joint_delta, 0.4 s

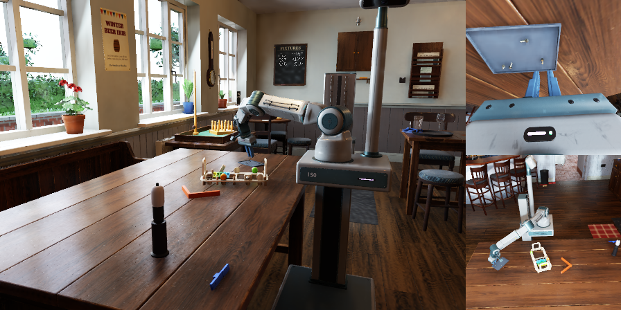R joints 106 78 -55 57 -140 -59 -114, -419 -496 45, -29 18 -94, -51 -86 0, 14. Torso joints 518. Base. Camera 1532 97 444, -92 -33 -19, -34 94 0

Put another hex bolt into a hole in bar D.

R473519473505483513531500 B500500500
